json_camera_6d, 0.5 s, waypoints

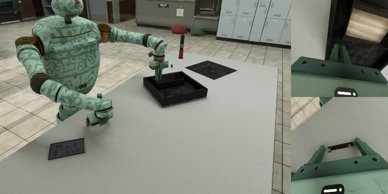R -248 125 1047, -34 38 86, 85 -26 45, 96. L 82 -119 1277, 0 86 50, 93 -19 33, 10. Base. Camera 1407, 0 -87 -50
{"right": {"position": [-0.248, 0.125, 1.047], "rotation": [-0.396, -0.888, 0.232, 0.853, -0.262, 0.451], "gripper": 0.096}, "left": {"position": [0.082, -0.119, 1.277], "rotation": [-0.379, -0.466, 0.799, 0.925, -0.191, 0.327], "gripper": 0.010}, "base": [0.000, 0.000, 0.000]}

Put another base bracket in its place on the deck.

{"right": {"position": [-0.249, 0.126, 1.049], "rotation": [-0.396, -0.888, 0.233, 0.853, -0.262, 0.451], "gripper": 0.070}, "left": {"position": [0.081, -0.119, 1.277], "rotation": [-0.379, -0.466, 0.800, 0.925, -0.191, 0.327], "gripper": 0.010}, "base": [0.000, 0.000, 0.000]}
